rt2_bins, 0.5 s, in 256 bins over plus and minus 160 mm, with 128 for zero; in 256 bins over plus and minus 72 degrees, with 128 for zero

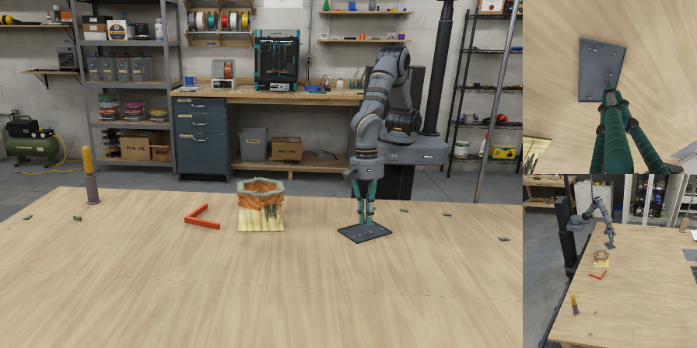R 544 -185 55, 14 7 -99, 6 100 8, 12. Base. Camera 1674 -421 595, -94 -8 -33, -9 100 0

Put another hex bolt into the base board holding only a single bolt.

0 136 132 117 129 128 126 231 128 128 128
